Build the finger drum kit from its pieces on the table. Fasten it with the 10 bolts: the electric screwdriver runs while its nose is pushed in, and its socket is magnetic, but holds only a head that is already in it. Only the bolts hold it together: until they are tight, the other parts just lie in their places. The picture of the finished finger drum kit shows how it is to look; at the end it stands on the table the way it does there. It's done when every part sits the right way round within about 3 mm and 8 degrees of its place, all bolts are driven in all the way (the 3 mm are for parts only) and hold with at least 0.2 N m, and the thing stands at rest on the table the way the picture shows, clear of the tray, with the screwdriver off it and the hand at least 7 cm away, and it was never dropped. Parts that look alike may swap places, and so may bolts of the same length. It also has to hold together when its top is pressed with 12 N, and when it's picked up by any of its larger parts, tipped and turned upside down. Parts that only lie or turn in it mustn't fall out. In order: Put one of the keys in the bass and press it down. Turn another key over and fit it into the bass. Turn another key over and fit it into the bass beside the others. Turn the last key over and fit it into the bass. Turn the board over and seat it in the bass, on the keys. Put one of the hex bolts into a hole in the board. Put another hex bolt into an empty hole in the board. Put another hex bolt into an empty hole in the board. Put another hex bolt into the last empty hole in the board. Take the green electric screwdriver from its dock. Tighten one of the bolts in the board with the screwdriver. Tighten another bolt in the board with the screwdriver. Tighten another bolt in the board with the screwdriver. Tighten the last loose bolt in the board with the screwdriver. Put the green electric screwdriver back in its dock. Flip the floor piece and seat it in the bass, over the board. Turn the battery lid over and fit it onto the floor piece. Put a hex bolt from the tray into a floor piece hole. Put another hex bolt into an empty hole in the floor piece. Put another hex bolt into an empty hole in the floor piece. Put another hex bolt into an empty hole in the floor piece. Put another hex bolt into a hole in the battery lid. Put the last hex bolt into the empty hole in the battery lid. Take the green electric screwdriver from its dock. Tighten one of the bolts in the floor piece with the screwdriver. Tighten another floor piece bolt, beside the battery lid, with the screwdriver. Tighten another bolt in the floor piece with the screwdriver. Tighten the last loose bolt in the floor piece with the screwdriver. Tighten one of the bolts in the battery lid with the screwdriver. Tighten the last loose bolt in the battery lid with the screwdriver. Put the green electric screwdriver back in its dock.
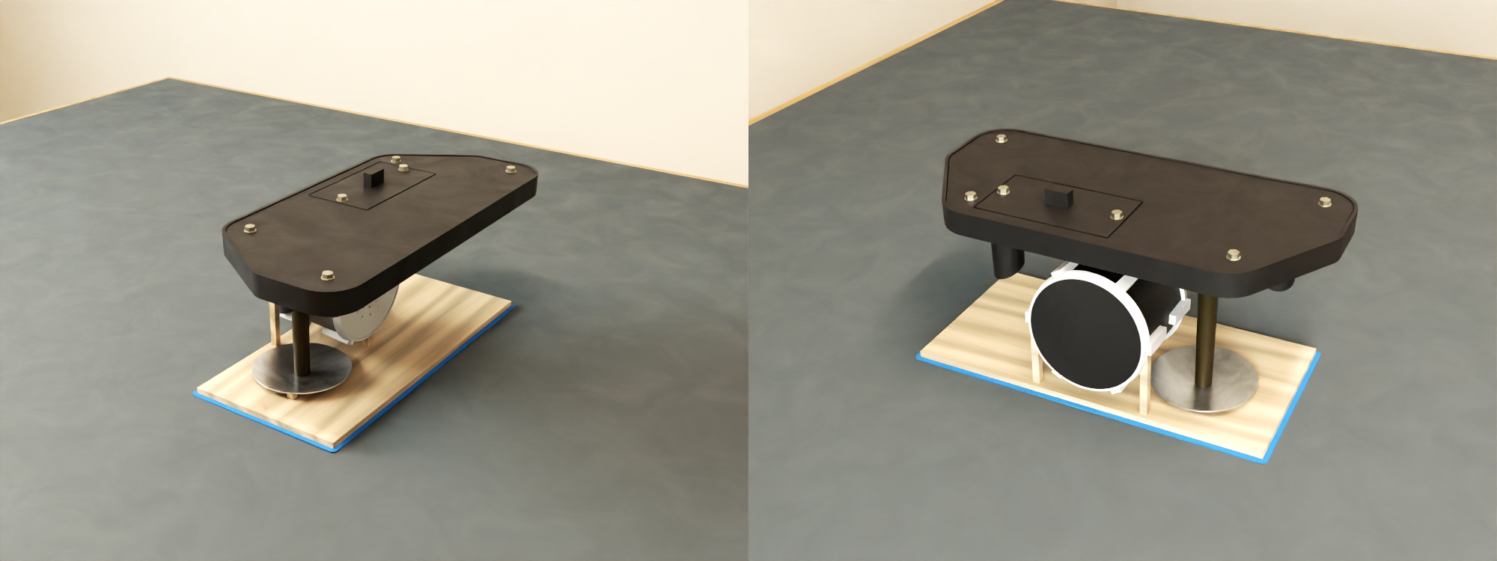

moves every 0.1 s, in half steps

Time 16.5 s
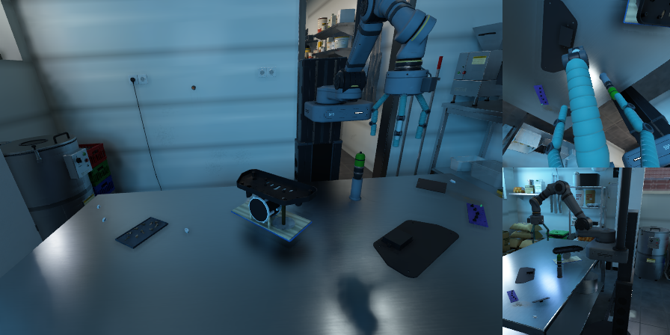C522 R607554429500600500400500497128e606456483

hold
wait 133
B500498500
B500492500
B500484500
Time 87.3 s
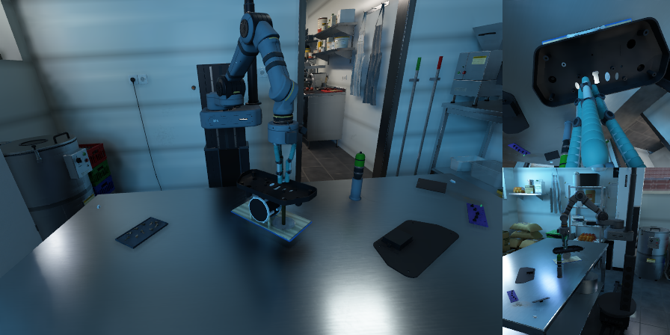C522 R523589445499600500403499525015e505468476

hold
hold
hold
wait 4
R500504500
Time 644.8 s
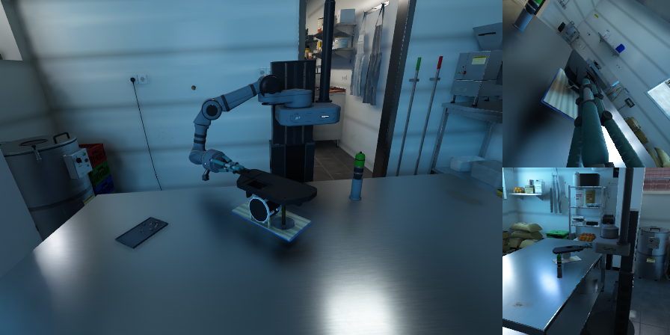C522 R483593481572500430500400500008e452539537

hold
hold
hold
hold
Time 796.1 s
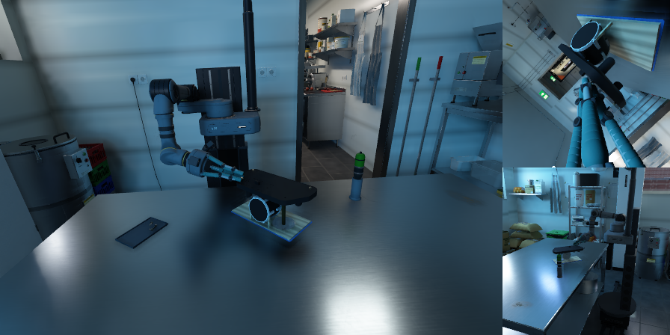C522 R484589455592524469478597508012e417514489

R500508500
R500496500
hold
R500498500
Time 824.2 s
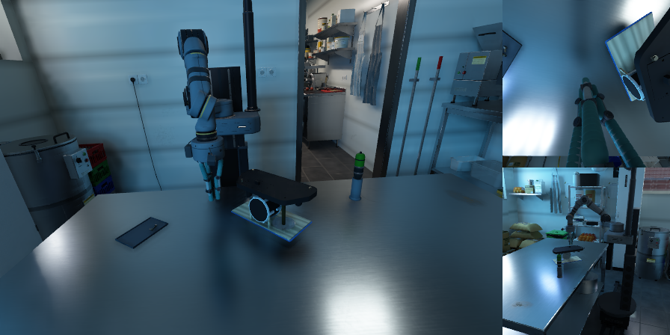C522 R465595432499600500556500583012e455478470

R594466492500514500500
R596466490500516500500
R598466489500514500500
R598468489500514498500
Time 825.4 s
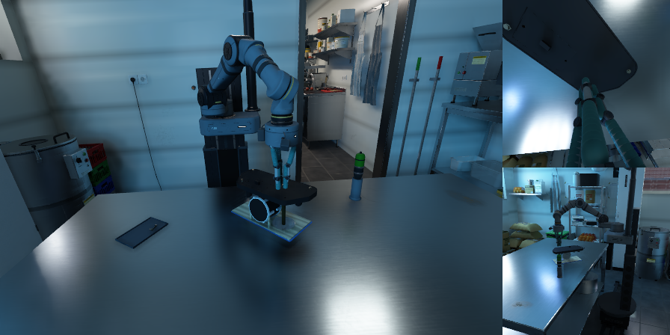C522 R519586426499600501575500566012e491485469

R500522500
hold
hold
hold
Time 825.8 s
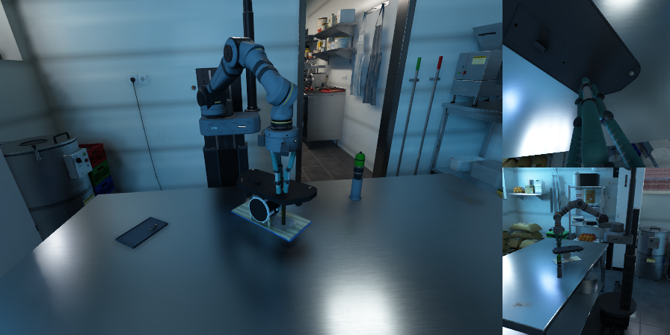C522 R519589426500600501575500566012e491486468

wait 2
R500504500
R500506500
R500508500
R500508502
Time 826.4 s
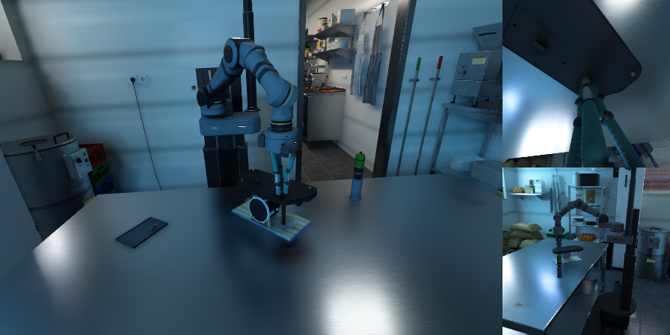C522 R519590426500600501575500566012e491486468

R500508502
R500508500
R498508500
R500500500
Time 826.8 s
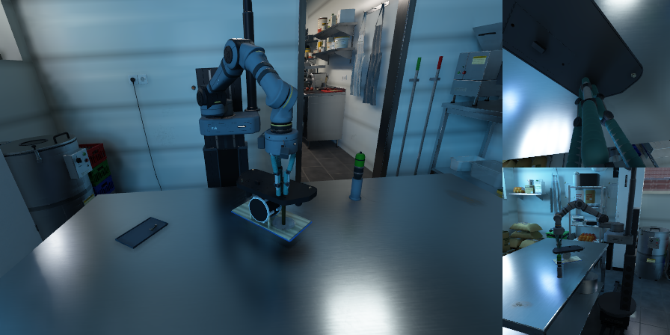C522 R519591427500600500575500566012e491487468

hold
hold
hold
hold
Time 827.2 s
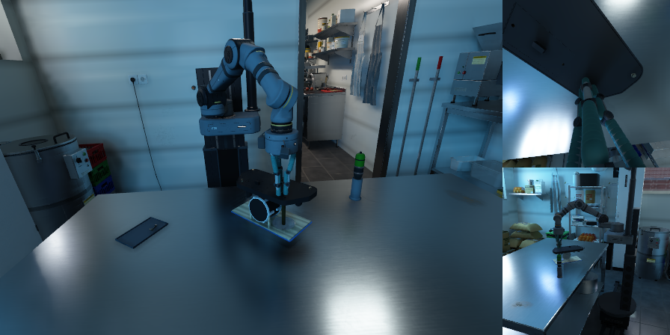C522 R519591427500600501575500566012e491487468

hold
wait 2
R500500500500500500514
R500500500500500500507
R500498500500500500509
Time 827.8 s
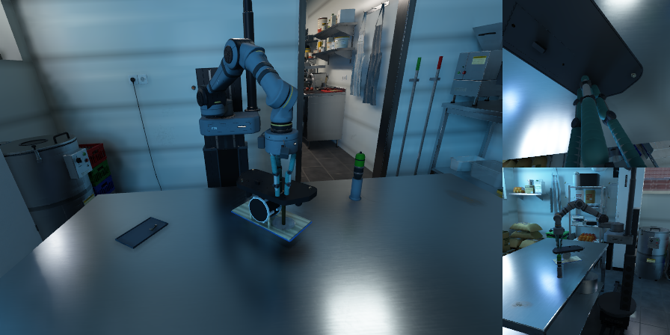C522 R519591427500600501575500566019e491487468

R500496498
R500494498500498500500
R500492500500478500500
R500488502500452500519
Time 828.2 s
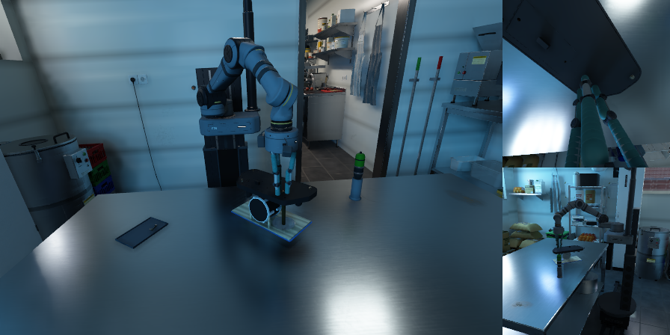C522 R519590426500600501567500574025e491486468

R502490502500428500500
R502494502500412500500
R502496502500408500500
R502498502502406500500
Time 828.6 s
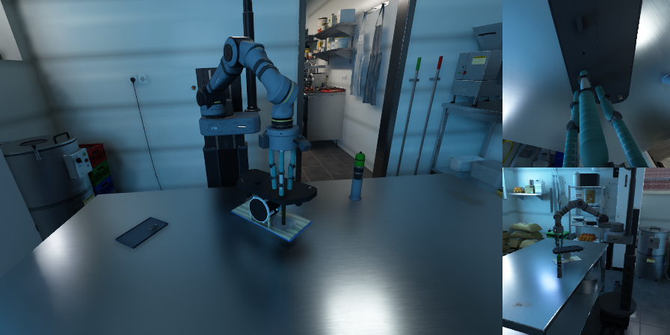C522 R520588427499600500508500600042e491485469

R503498504502406500500
R502498502500406500500
R502498502500404500500
R502498502500404500500
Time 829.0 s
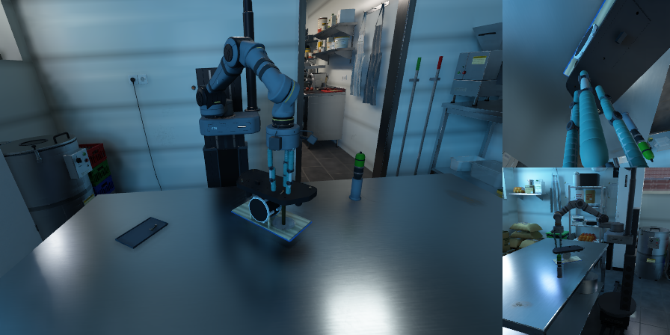C522 R520588427499600500439499580042e491485469

R502498502500406500500
R502498502500406500500
R502498502502406500500
R502498502502406500500
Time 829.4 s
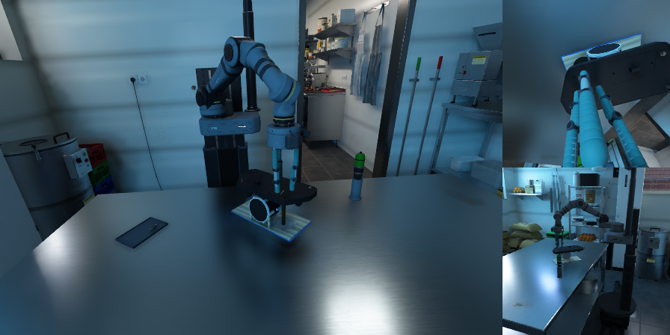C522 R521587428499600500402499520042e491485470

R502498502500406500500
R503498504500406500500
R503498504502406500500
R503498504502408500500
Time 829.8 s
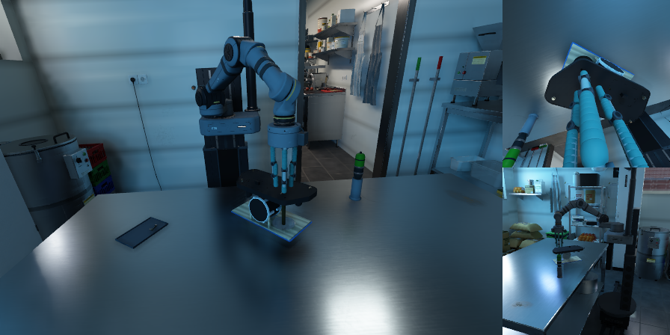C522 R521587428499600500413499450042e491485470

R502498502500438500500
R502498502500474500500
hold
hold
hold
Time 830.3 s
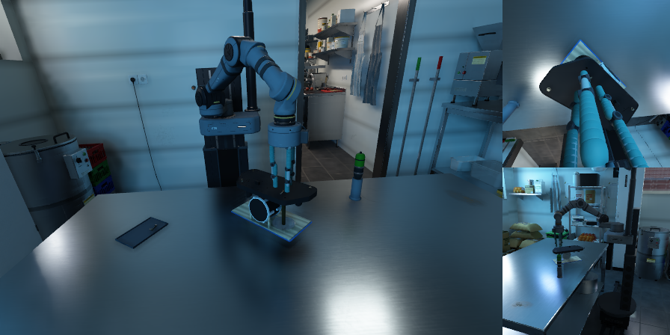C522 R522587429499600500425500434042e491485470

hold
hold
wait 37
R500502500500504500475
R500506500500508500500
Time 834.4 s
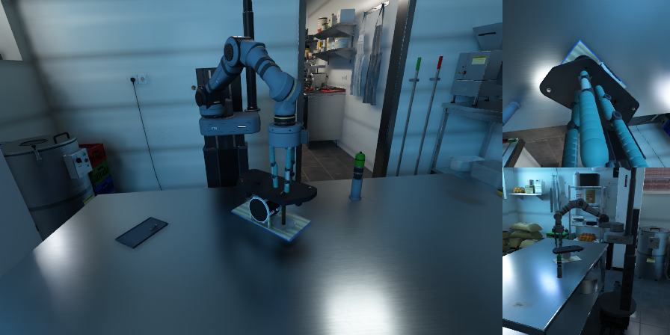C522 R522587429499600500424500436036e491485470

R500510500500512500500e498510498
R502510500500514500500
R500508500500510500500
R500508500
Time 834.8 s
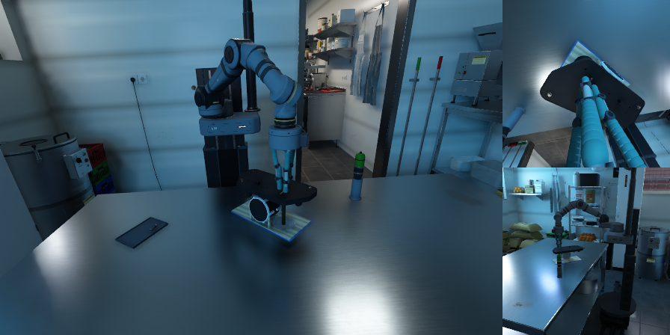C522 R522589429499600500419499442017e491487470

R500508500
R500508500
R500508500
R500508500
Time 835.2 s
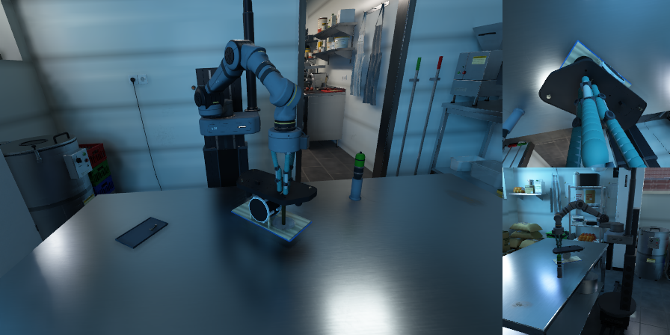C522 R522591429499600500419499442017e491488470

R500508500
R500510500
hold
R500500500
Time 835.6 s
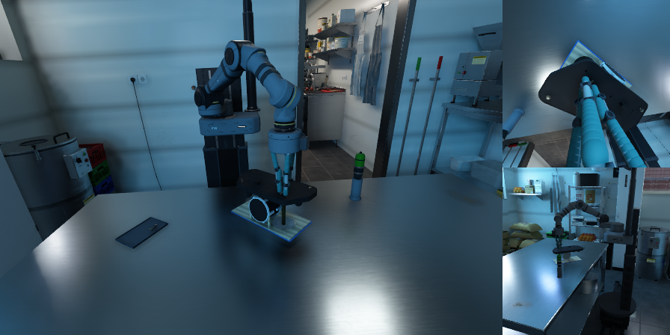C522 R522591429500600500419500442017e491488469

hold
hold
hold
hold
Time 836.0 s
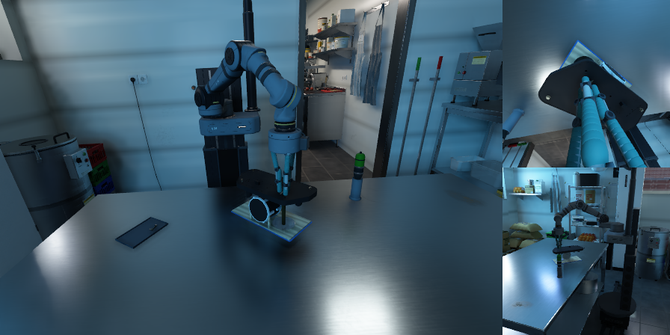C522 R522591429499600500419500442017e492488469

hold
R500500500500500500491
hold
R500502498
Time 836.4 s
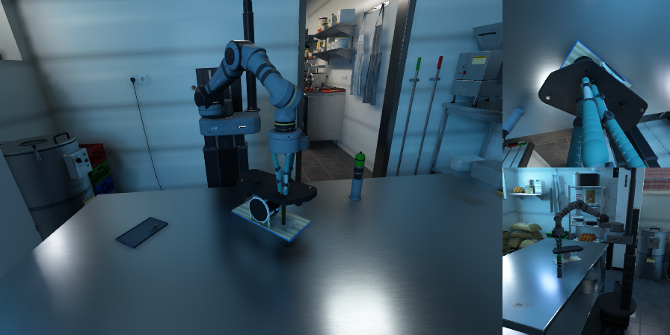C522 R522591429499600500419500442012e492488469

hold
hold
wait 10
R500494500502502498500
R499480496505504493500
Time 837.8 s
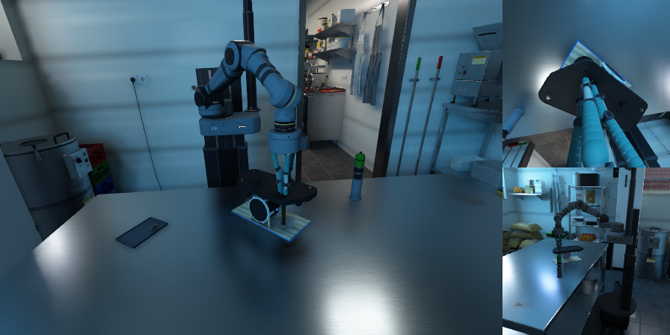C522 R522591429500600500418500442012e491488469

R495474493513508481500
R492478489524516465500
R491486485531520451500
R492490481530522443500
